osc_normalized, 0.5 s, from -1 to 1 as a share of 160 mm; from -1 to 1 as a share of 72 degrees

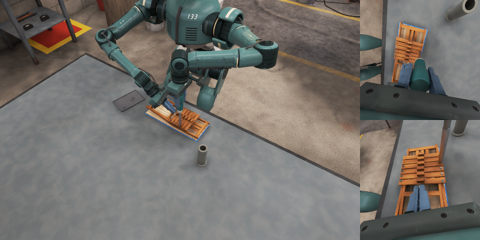R 378 128 809, -13 73 -68, 99 17 0, 2. L 431 207 961, -1 1 -100, 100 1 -1, 34. Base. Camera 1038 621 1704, -53 -37 -76, -57 82 0

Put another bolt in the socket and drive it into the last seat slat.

[0.000, 0.000, 0.000, 0.000, 0.000, 0.000, 0.99, -0.001, 0.000, -0.034, 0.000, 0.000, 0.000, 1.00, 0.000, 0.000, 0.000]
